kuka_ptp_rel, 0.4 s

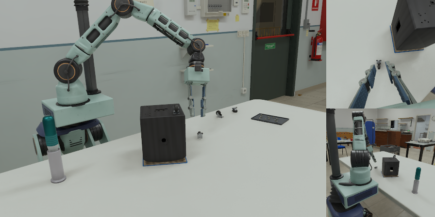R joints -62 40 -10 87 -22 57 90, 434 383 870, 32 -28 -91, -41 -90 13, 33. Torso joints 280. Base. Camera 1262 -368 1216, -79 55 -28, 58 81 -5

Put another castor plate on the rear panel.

PTP_REL {A1 -6.17, A2 4.23, A3 -5.46, A4 1.40, A5 -1.97, A6 -4.56, A7 17.52}
